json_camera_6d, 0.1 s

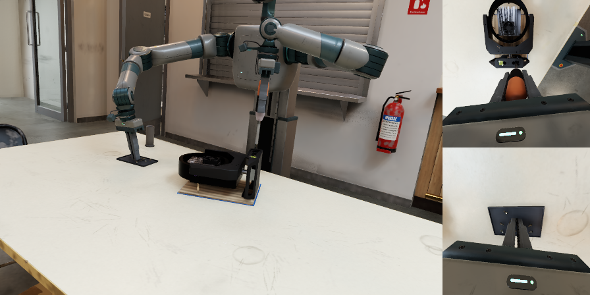R -362 40 1509, 12 94 31, -77 -10 63, 6. L 136 -134 1220, -9 96 26, 8 -25 96, 35. Base. Camera 475, 8 -96 -26
{"right": {"position": [-0.362, 0.040, 1.509], "rotation": [-0.623, 0.315, -0.715, -0.772, -0.104, 0.627], "gripper": 0.006}, "left": {"position": [0.136, -0.134, 1.220], "rotation": [-0.993, -0.109, 0.053, 0.079, -0.252, 0.964], "gripper": 0.035}, "base": [0.000, 0.000, 0.000]}

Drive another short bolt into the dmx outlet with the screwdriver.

{"right": {"position": [-0.361, 0.040, 1.509], "rotation": [-0.617, 0.324, -0.717, -0.777, -0.101, 0.622], "gripper": 0.003}, "left": {"position": [0.137, -0.135, 1.220], "rotation": [-0.993, -0.110, 0.053, 0.079, -0.252, 0.965], "gripper": 0.025}, "base": [0.000, 0.000, 0.000]}
